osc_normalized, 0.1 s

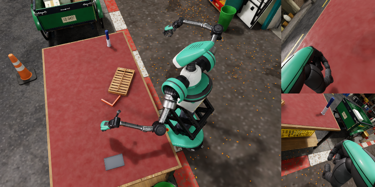R 540 -349 263, 0 0 -100, 97 26 0, 2, tips 18 34 106, 18 59 108, 6 43 74, -10 40 66, -21 39 59. L 333 690 90, 2 1 -100, -89 -45 -2, 0, tips 18 -39 106, 19 -52 107, 7 -43 71, -10 -40 63, -22 -39 57. Base. Camera -342 995 1579, 39 -41 -83, -74 -67 -2

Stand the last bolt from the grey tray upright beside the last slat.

[0.000, 0.000, 0.000, 0.000, 0.000, 0.000, 0.96, 0.000, 0.000, 0.000, 0.000, 0.000, 0.000, 0.000, 0.000, 0.000, 0.000, 0.000, 0.000, 0.000, 0.000, 0.000, 0.065, -0.127, 0.000, -0.002, 0.004, -0.083, 1.00, 0.000, 0.000, 0.000, 0.000, 0.000, 0.000, 0.000, 0.000, 0.000, 0.000, 0.000, 0.000, 0.000, 0.000, 0.000, 0.000, 0.000, 0.000]
